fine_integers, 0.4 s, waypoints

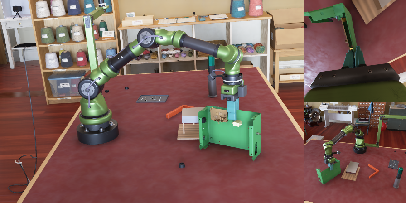R 533 -159 125, 0 0 -100, 50 86 0, 9. Camera 380 -1506 680, -9 94 -34, 99 7 -8
53258,-15866,12492,8159,30279,-45,879

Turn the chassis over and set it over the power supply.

53170,-15783,13438,8166,30299,26,0
